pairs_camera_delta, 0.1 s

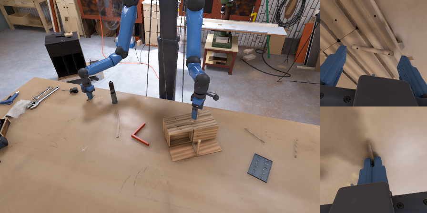R -544 -72 1496, -5 72 70, -86 -39 34, 5. L 220 33 1136, 1 75 66, 50 -58 65, 90. Base. Camera 948, -1 -75 -67

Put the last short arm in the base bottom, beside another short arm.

R: position x=+0 y=-2 z=-2 rotation rx=+0.0 ry=+0.0 rz=+0.2 grip=+1 | L: position x=-5 y=-1 z=+0 rotation rx=+0.1 ry=-0.2 rz=+0.2 grip=+4
